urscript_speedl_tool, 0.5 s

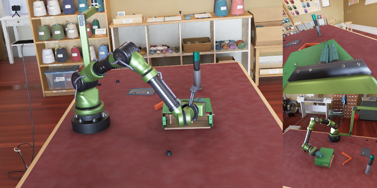R 194 577 1458, 40 9 91, 91 0 -40, 6. Camera 680, -3 34 94, 100 8 0

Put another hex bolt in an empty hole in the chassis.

speedl(in_tool([-0.006, 0.001, -0.001, 0.00, 0.00, 0.00]), a=5)
rq_move(255)
